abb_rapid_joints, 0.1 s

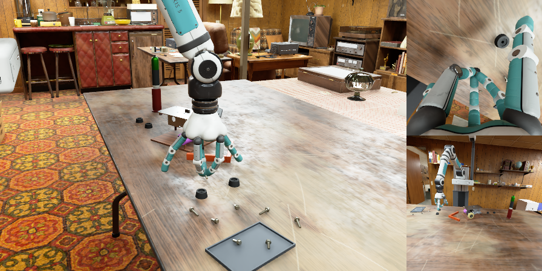R joints 16 50 104 -1 26 84, 550 -139 58, 0 -1 -100, -15 -99 1, 5, tips 0 -9 145, 102 -33 139, 6 9 146, -6 9 146, -93 -30 143. Torso joints 755. Base. Camera 230 -858 437, 38 86 -35, 92 -40 0
MoveAbsJ [15.7,50.3,103.8,-1.1,25.8,83.7], vmax, fine, tool0;
g_MoveTo 4.6;
Set_thumb [0.0,-9.3,145.1];
Set_index [101.9,-32.9,138.6];
Set_middle [6.4,8.7,145.8];
Set_ring [-6.5,8.5,145.6];
Set_little [-92.8,-30.4,142.7];
Set_torso [755.0];
Set_base [0.0,0.0,0.0];

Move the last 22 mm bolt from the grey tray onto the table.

MoveAbsJ [11.8,52.6,103.4,0.0,23.8,81.0], vmax, fine, tool0;
g_MoveTo 0.0;
Set_thumb [0.0,-6.7,143.1];
Set_index [101.4,-32.7,138.7];
Set_middle [2.5,6.7,143.8];
Set_ring [-2.6,6.5,143.6];
Set_little [-92.9,-30.5,142.7];
